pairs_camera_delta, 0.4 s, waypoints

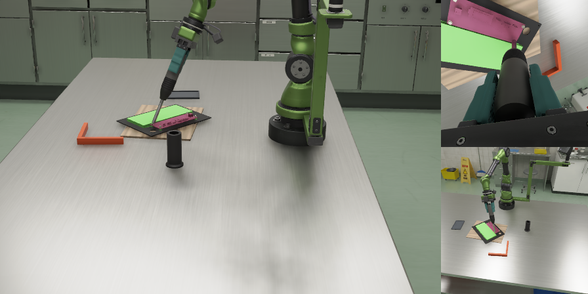R -134 -235 1952, -39 91 15, -13 11 -99, 38. Camera 712, 1 -92 -38

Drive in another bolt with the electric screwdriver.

position x=+11 y=-30 z=-6 rotation rx=+2.5 ry=+1.8 rz=-4.5 grip=-9
